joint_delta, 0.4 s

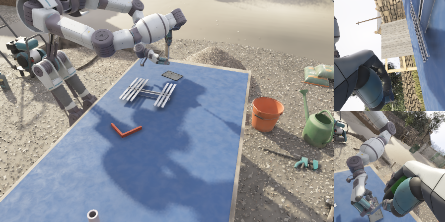R joints 99 13 -67 64 114 -84 -67, 755 136 340, -8 17 -98, -44 88 18, 16, tips 24 40 153, 34 77 154, 8 76 155. L joints 87 55 -106 113 -48 -56 56, 748 193 159, 91 31 -26, -39 86 -33, 0, tips 24 -51 133, 28 -66 135, 9 -55 84. Torso joints 495. Base. Camera 1220 -1434 968, -23 77 -59, 95 30 2

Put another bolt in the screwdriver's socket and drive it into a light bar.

R494456492476484512495485t501523492i498489497m499490496 L501506488486426532501500t500497499i500502499m500500499 T501 B500500500
